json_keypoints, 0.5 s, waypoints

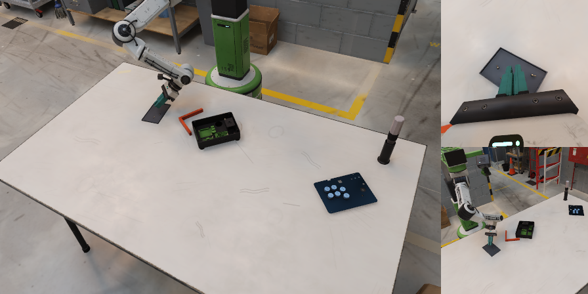R 686 -7 805, 57 -53 -63, -65 -76 5, 6. Base. Camera 1654 1030 1897, -56 -40 -73, -49 86 -9
{"arm": {"points": [616.9, 56.5, 879.9, 694.1, 2.8, 804.1, 677.2, -17.1, 805.5]}, "base": [0.0, 0.0, 0.000]}

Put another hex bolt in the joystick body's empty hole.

{"arm": {"points": [650.3, 216.4, 938.3, 685.0, 182.7, 827.9, 677.0, 161.4, 834.4]}}
